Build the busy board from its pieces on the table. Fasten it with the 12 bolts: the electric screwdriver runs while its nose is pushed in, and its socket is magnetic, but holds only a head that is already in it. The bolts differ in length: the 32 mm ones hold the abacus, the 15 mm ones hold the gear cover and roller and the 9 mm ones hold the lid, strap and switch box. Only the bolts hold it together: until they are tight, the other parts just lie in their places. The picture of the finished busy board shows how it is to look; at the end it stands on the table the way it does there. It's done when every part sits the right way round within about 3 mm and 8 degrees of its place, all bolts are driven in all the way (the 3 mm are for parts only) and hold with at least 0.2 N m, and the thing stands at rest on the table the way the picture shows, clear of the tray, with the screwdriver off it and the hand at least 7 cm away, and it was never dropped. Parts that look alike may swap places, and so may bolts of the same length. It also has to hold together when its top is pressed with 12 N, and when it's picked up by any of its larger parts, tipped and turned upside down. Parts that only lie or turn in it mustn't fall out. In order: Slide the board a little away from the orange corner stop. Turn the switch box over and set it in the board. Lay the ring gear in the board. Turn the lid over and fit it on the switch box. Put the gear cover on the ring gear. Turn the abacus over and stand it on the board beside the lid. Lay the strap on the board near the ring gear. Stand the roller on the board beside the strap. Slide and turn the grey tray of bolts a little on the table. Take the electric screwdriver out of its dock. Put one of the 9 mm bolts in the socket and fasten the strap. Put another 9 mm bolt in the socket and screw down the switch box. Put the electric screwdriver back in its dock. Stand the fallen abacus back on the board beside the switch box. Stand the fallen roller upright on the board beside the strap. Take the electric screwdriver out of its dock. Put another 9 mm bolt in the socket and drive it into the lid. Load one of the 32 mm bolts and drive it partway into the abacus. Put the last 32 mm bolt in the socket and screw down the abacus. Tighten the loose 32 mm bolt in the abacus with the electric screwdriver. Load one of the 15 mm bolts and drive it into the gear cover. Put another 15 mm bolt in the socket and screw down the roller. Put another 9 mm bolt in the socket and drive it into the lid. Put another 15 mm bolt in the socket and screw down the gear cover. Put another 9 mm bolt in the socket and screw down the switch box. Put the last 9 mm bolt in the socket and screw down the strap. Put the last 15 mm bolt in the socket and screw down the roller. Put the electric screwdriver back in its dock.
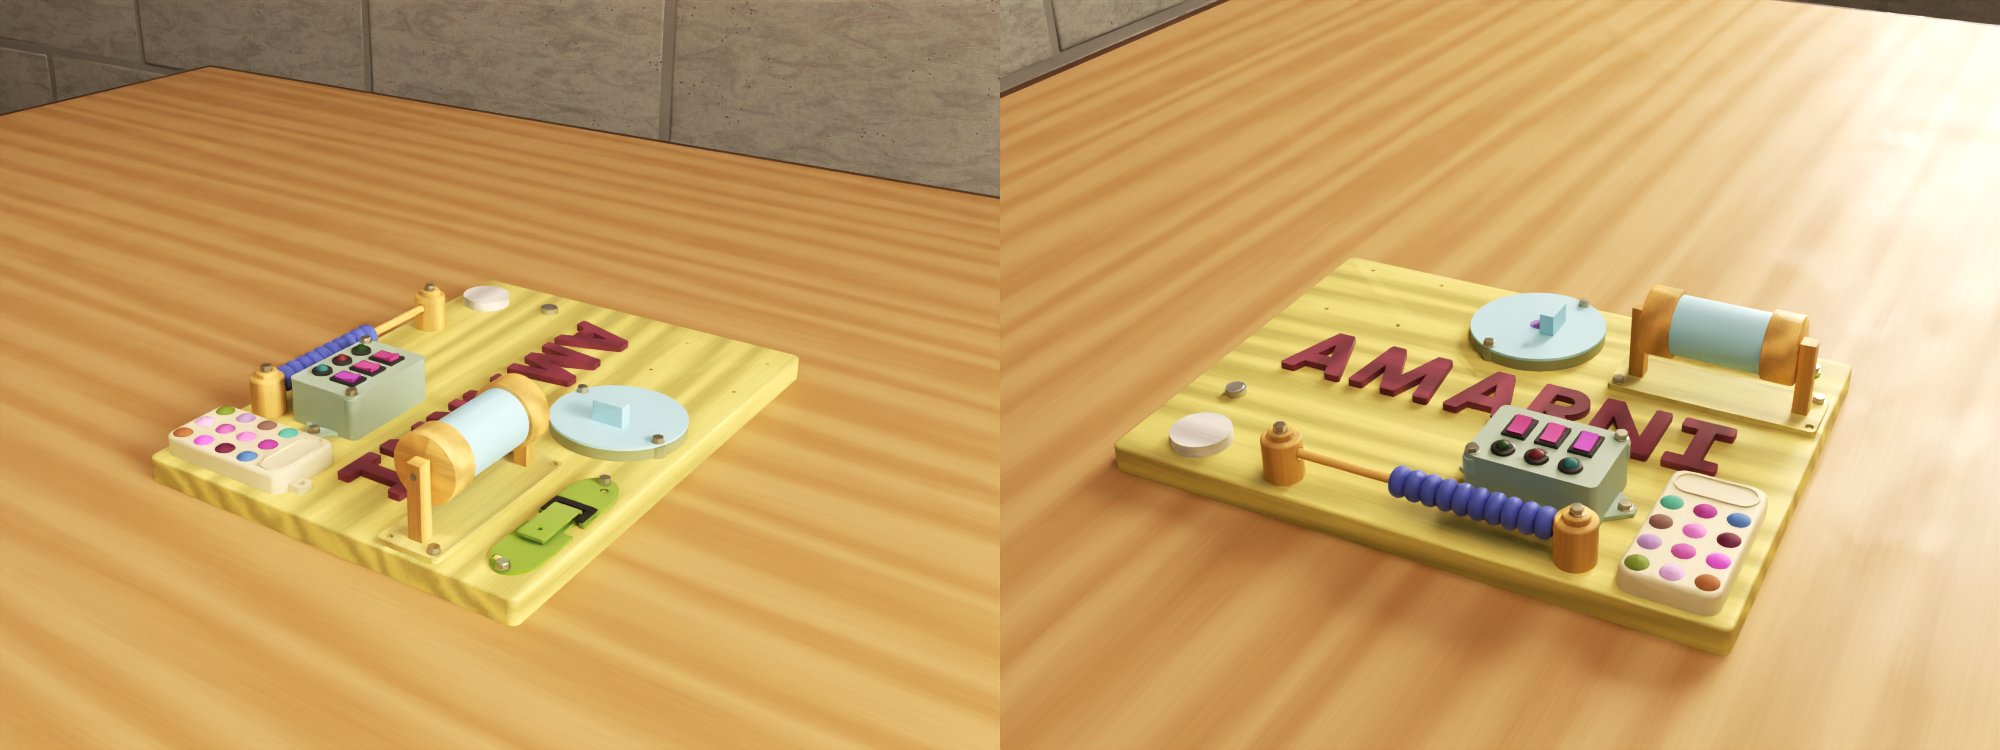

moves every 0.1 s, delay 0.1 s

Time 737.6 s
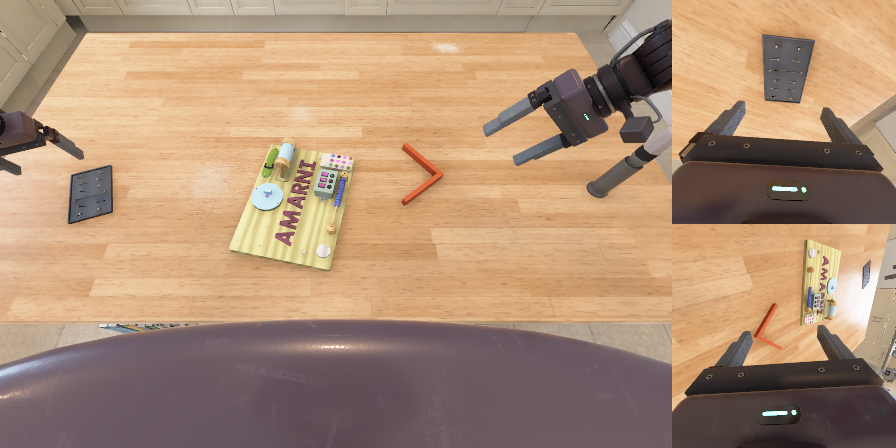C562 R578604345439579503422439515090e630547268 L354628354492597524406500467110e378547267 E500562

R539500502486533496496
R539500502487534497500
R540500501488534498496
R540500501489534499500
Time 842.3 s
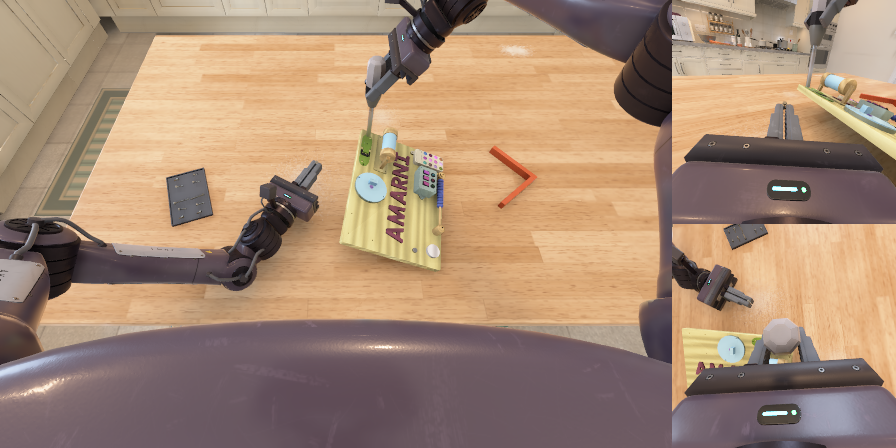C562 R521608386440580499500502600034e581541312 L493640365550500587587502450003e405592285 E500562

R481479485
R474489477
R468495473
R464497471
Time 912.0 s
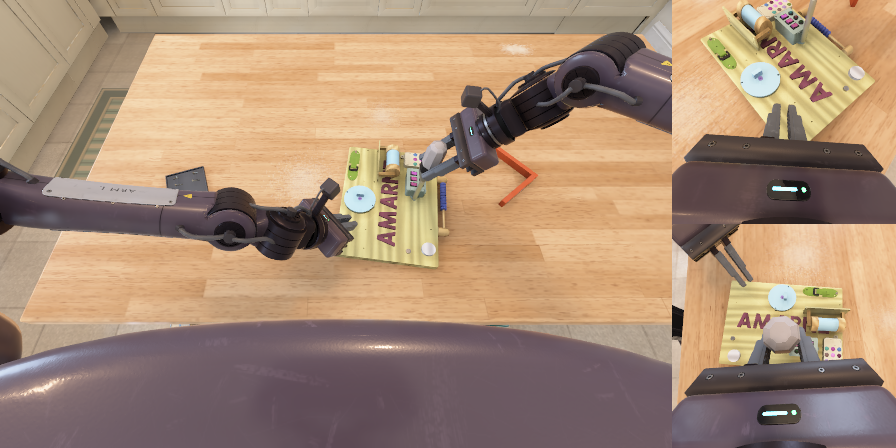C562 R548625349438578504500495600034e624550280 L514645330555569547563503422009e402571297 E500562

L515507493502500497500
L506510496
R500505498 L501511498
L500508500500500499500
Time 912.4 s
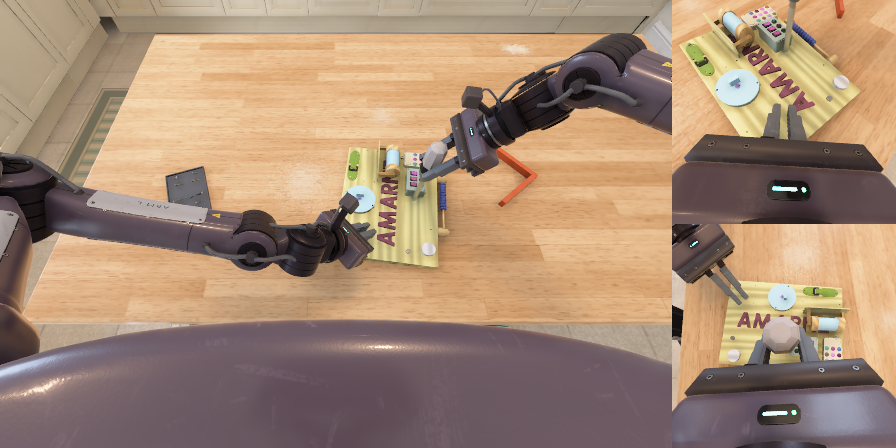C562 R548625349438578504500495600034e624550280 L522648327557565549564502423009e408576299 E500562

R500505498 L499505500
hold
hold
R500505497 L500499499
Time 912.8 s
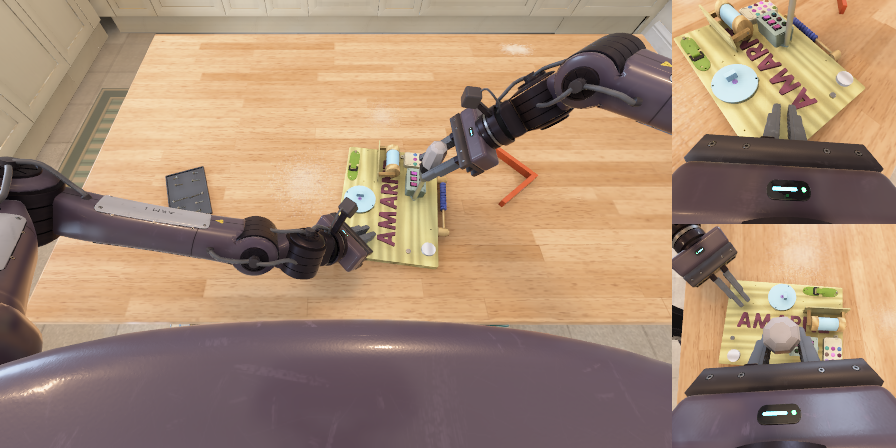C562 R548625349438578504500495600034e624550280 L522651327558565549564501423009e408578298 E500562

hold
hold
hold
R500505498
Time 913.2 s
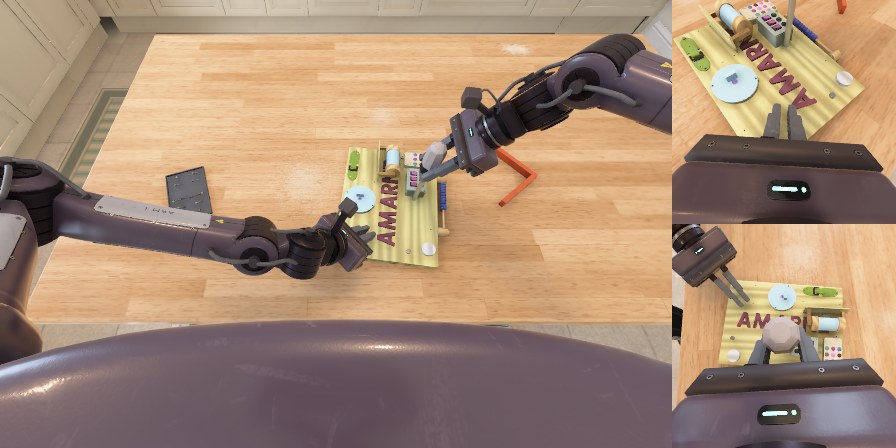C562 R548625349438578504500494600034e624550280 L522651327558565549564501423009e408578298 E500562

hold
hold
hold
hold
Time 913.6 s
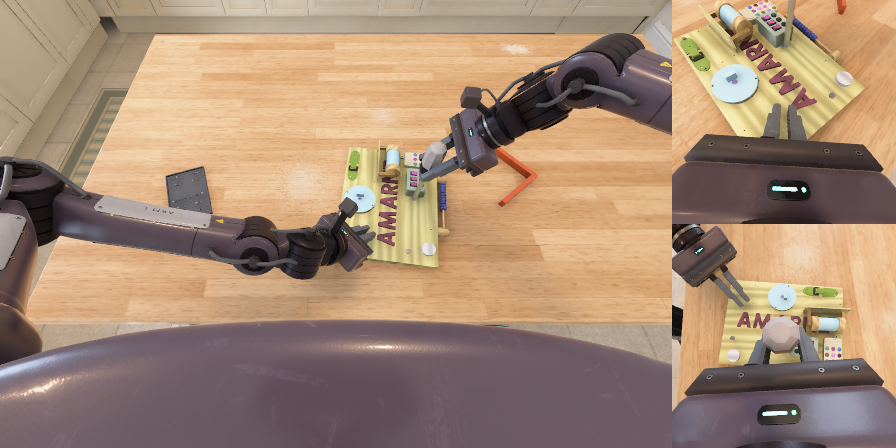C562 R548625349438578504500495600034e624550280 L522651327558565549564501423009e408578298 E500562

hold
hold
R501506498
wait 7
R500506498
hold
hold
hold
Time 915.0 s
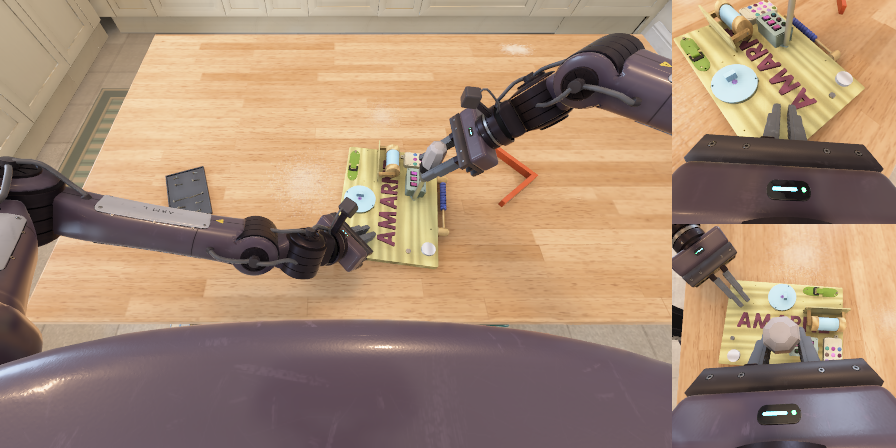C562 R548625349438578504499495600034e624550281 L522651327558565549564501423009e408578299 E500562

hold
hold
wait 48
L499501500
L499503500
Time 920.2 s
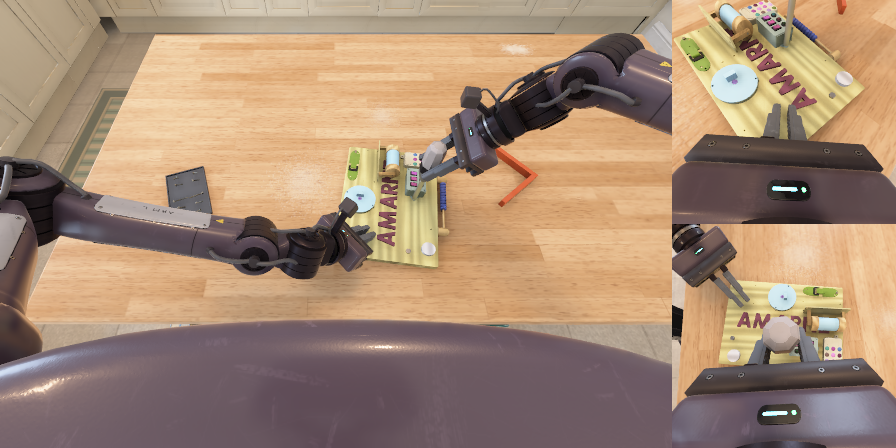C562 R548625349438578504500495600034e624550281 L522651327558565549564501423009e408578299 E500562

R500504498 L498504499
R500503498 L498504499
R500502498 L499504500
R500500498 L499503500
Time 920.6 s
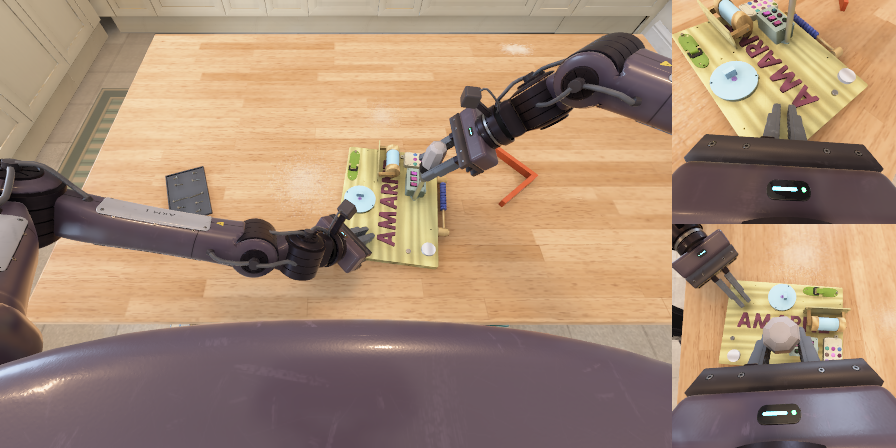C562 R548625349438578504500495600034e624550280 L522653327558565549564501423009e408578298 E500562

R500499498 L499503499
R500499499 L498503499
R500500499
R500500499 L498504499
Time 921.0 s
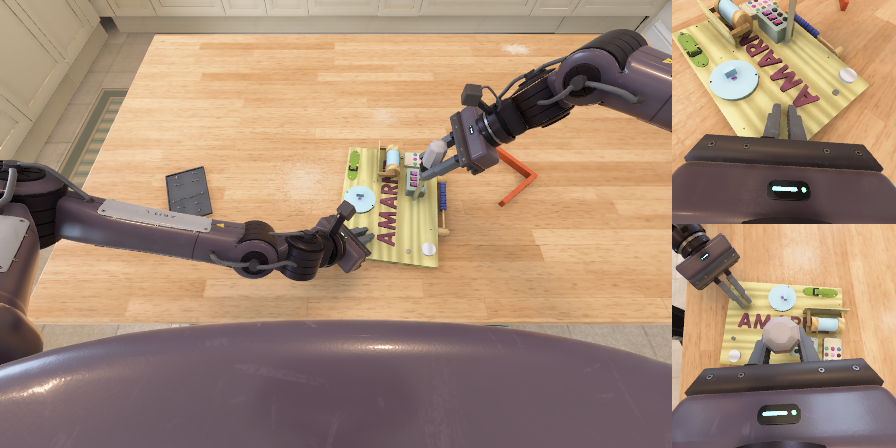C562 R548624349438578503500495600034e624550280 L522653327558564549564501423009e408579298 E500562

hold
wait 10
R500499499
R500497499
R499493499
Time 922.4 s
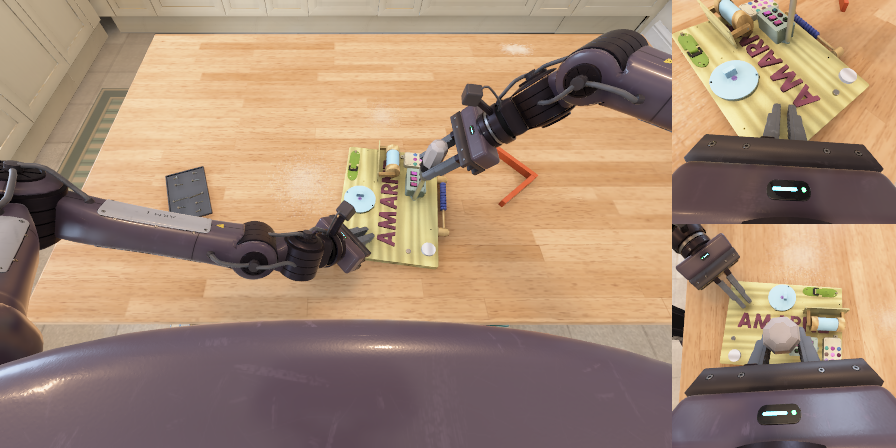C562 R548624349438578504500495600034e624550280 L522653327559564549564501423009e408579298 E500562

R499488499
R498486499
R499490499
R499493499
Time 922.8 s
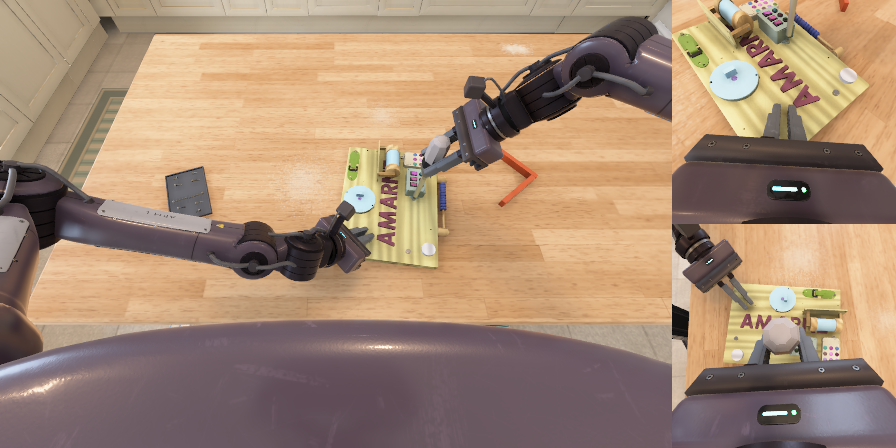C562 R548621348439579503500496600034e624549280 L522653327559564549564501423009e408579298 E500562

hold
hold
R499499500
hold
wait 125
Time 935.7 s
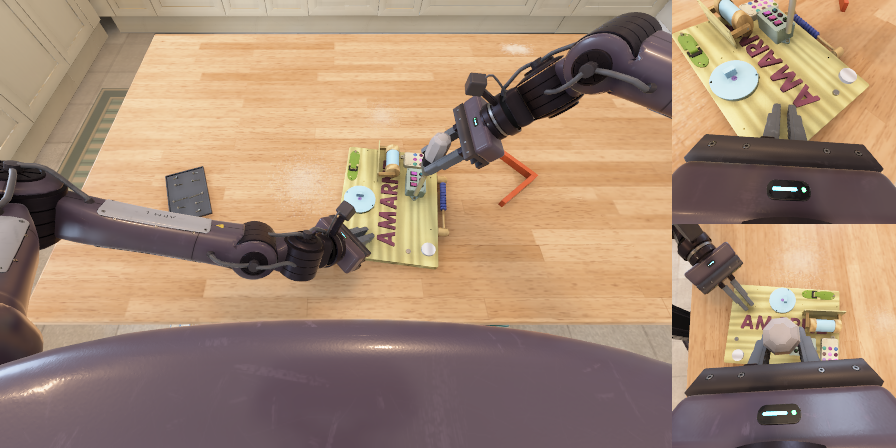C562 R548620349438579503500496600034e624549280 L522653327559564549564501423009e408579298 E500562

hold
hold
hold
hold
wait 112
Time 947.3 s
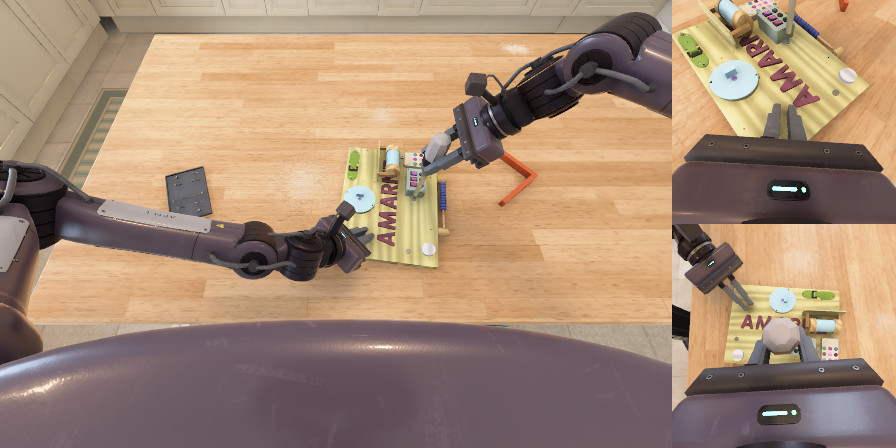C562 R548620349438579503500496600034e624549280 L522653327559564549564501423009e408579298 E500562

hold
hold
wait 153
R500496499 L499503499
R500493499 L499500499
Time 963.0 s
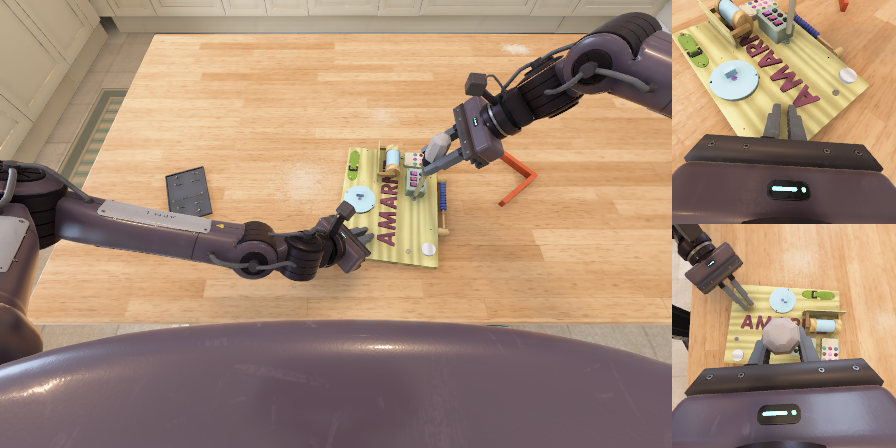C562 R548620349438579503500496600034e624549280 L522653327559564549564501423009e408579298 E500562

R499487499 L500495499
R499479498 L500488499
R499474498 L499482498
R498472499 L499478497
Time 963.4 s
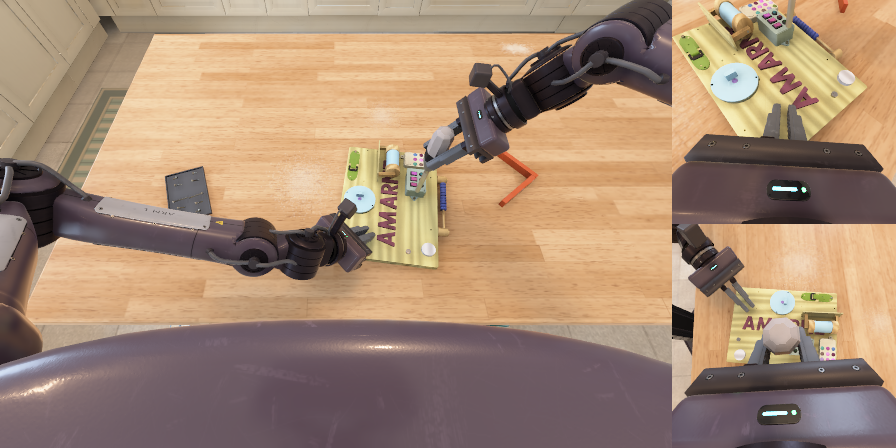C562 R548615348439579503500496600034e624547279 L522651327558565549564501423009e407578297 E500562

R497475499 L499479498
R498483499 L499483499
R499490499 L499488500
R499495499
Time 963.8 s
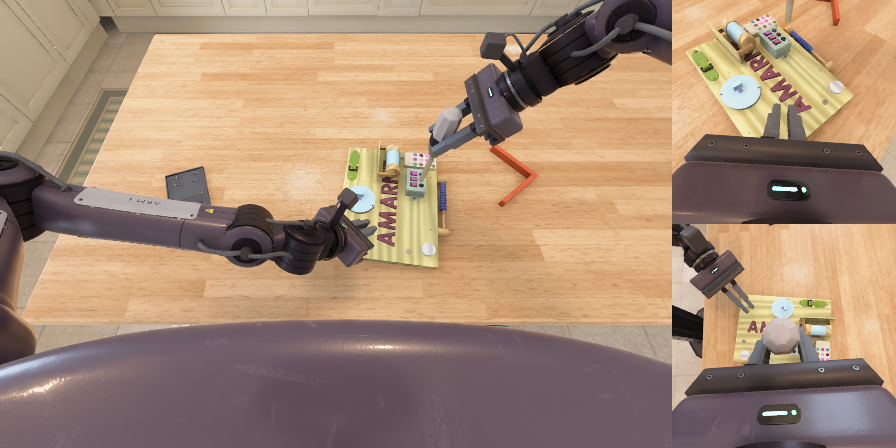C562 R548605348439579503500496600034e624545279 L522642326558565549564501423009e405574298 E500562

hold
hold
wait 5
B500499500
B500495500
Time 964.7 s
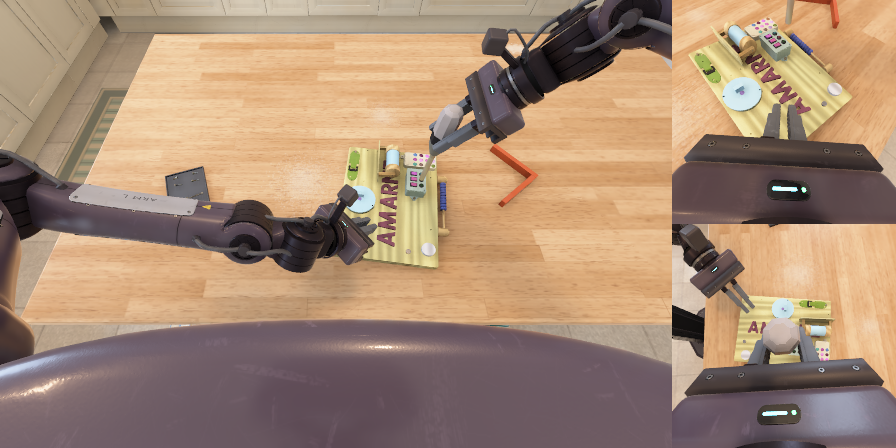C562 R548604348438579503500496600034e624545279 L522641326558565549564501423009e405574298 E500562

B500490500
B500484500
B500478500
B500472500
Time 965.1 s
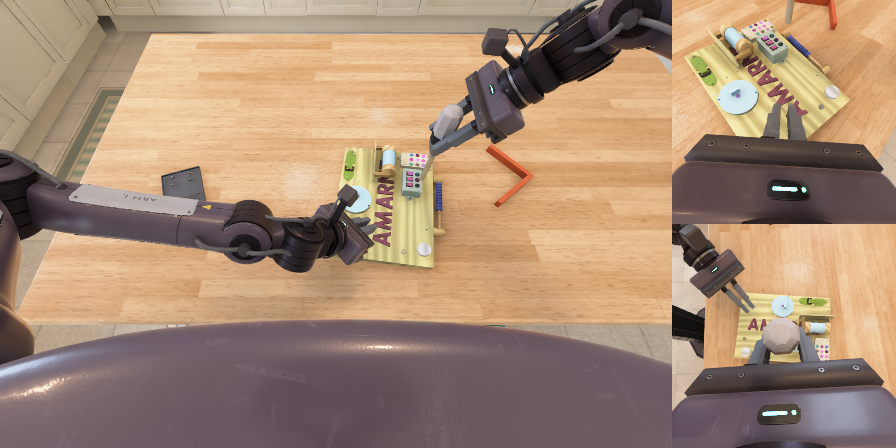C562 R548604348439579503500496600034e625545279 L522641326558565549564501423009e406574298 E500562

B500467500
B500462499
B500458499
B500454500
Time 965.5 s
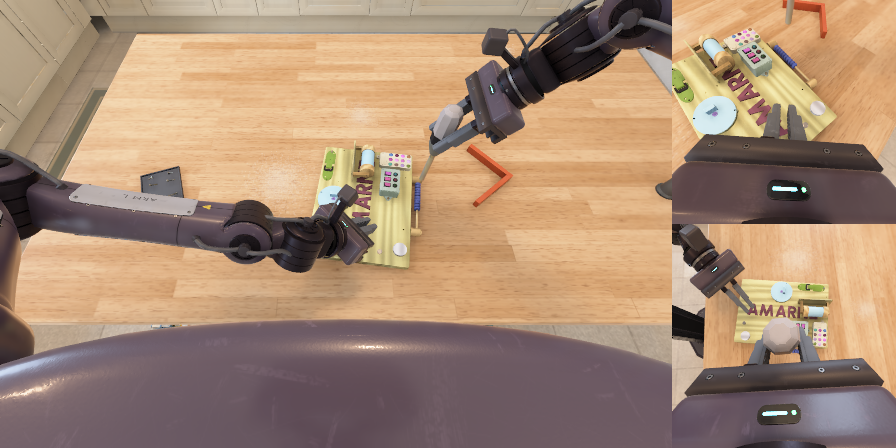C562 R548604348439579503500496600034e625545279 L522641326558565549564501423009e406574298 E500562

B500450500
B500446500
B500443499
B500440499
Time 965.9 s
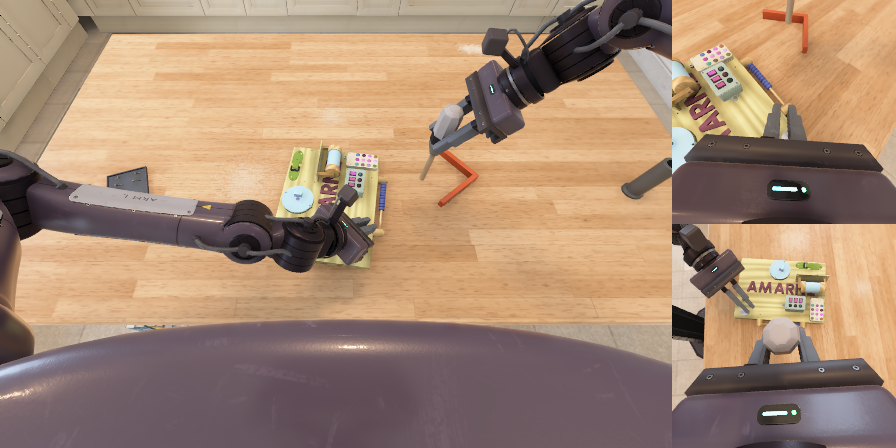C562 R548604348439579503500496600034e625545279 L522641326558565549564501423009e406574298 E500562

B500438500
B500436500
B499435500
B499434499
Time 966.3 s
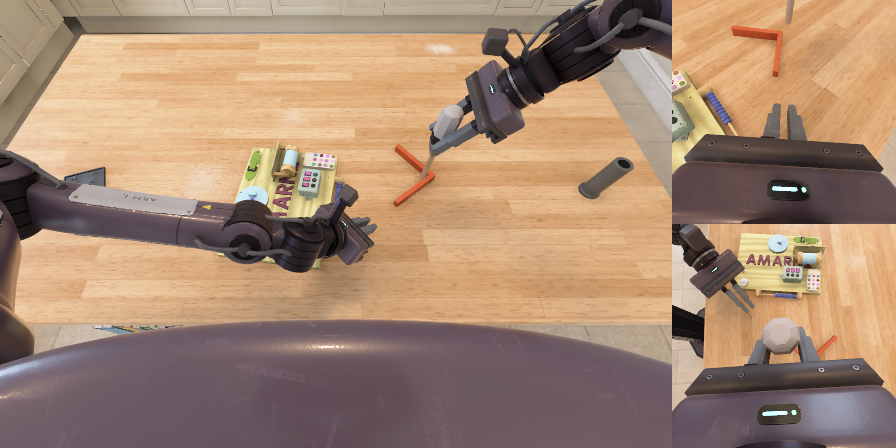C562 R548604348439579503500496600034e624545279 L522641326558565549564501423009e405574298 E500562

L499499498 B500434499
B500435500
B500436500
B500437500
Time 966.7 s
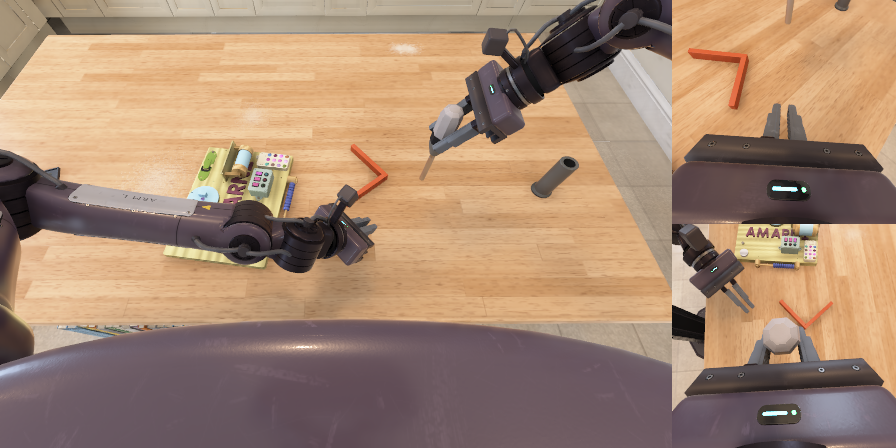C562 R548604348438579503500496600034e624545279 L521641326558565549564502423009e405574298 E500562

B500439499
B500441499
B500444500
B500448500
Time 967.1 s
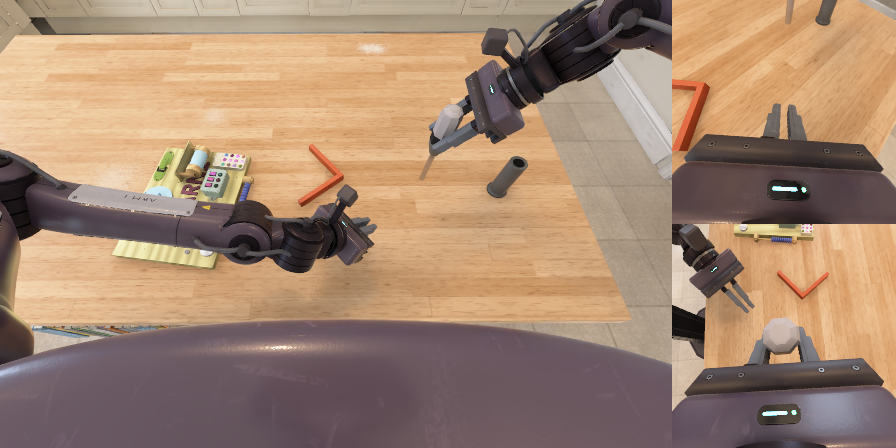C562 R548604348438579503500496600034e624545279 L521641326558565549564501423009e405574298 E500562

B500451500
B500455500
B500459500
B500464499
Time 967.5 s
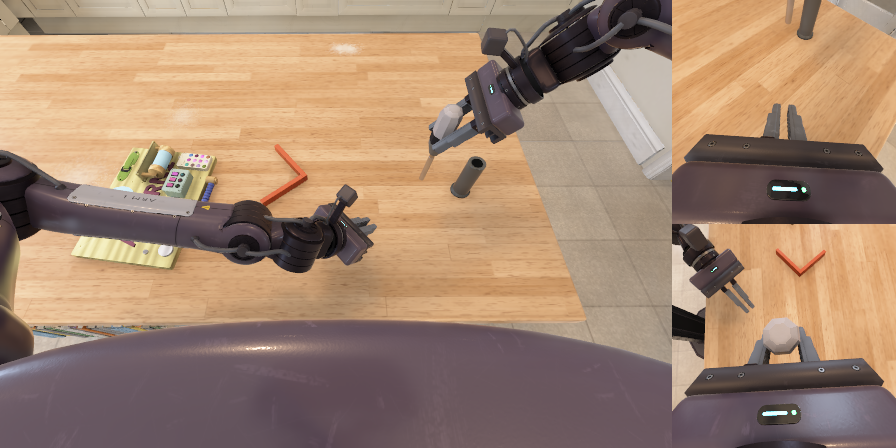C562 R547604348438579503500496600034e624545279 L521641326558565549564501423009e404574297 E500562

B500469499
B500475500
B500480500
B500486500
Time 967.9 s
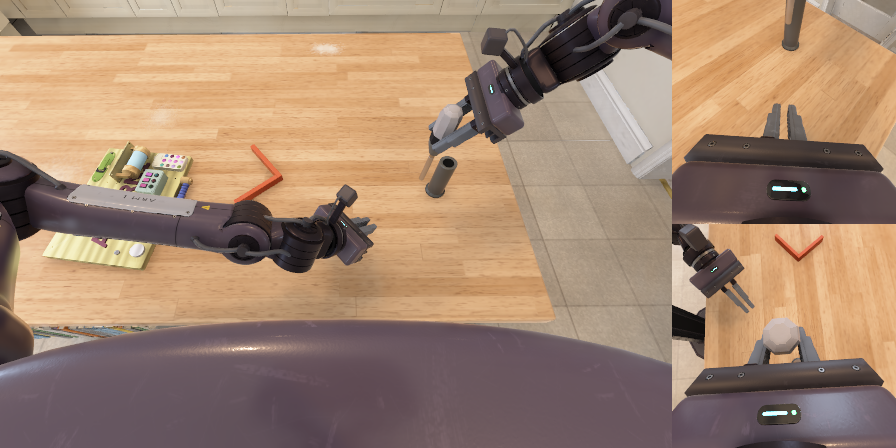C562 R547604348438579503500496600034e623545279 L521641326558565549564502423009e404574297 E500562

B500491500
hold
hold
hold
